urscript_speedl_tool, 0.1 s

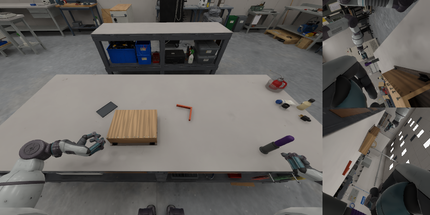R 655 557 187, -5 1 100, -99 -10 -5, 0, tips 47 80 126, 30 52 79, 8 50 81. L -336 570 266, 55 24 80, -82 -4 57, 1, tips 24 -43 133, 27 -73 135, 9 -54 93. Base. Head 0 50. Camera 713, 0 77 64, 100 0 0

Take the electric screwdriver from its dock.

speedl(in_tool([0.029, -0.057, -0.009, 0.05, -0.09, -0.13]), a=5) # right
rq_move(255) # right
set_thumb([0.000, 0.000, 0.000]) # right
set_index([0.000, 0.000, 0.000]) # right
set_middle([0.000, 0.000, 0.000]) # right
speedl(in_tool([-0.003, -0.001, -0.012, 0.00, 0.00, 0.00]), a=5) # left
rq_move(252) # left
set_thumb([0.000, 0.000, 0.000]) # left
set_index([0.000, 0.000, 0.000]) # left
set_middle([0.000, 0.000, 0.000]) # left
set_base([0.000, 0.000, 0.00])
set_head([0.00, 0.00])
